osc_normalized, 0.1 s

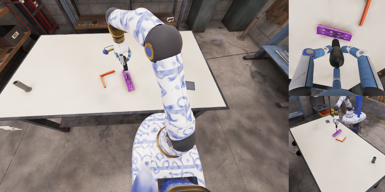R 538 256 211, 5 2 -100, 100 3 5, 29, tips 0 -22 145, 16 11 146, -22 12 146. Base. Camera 5 148 701, 48 -2 -88, -5 -100 0

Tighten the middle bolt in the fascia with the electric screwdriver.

[-0.005, -0.005, 0.001, 0.000, 0.000, 0.000, 0.81, 0.000, 0.000, 0.000, 0.000, 0.000, 0.000, 0.000, 0.000, 0.000, 0.000, 0.000, 0.000]
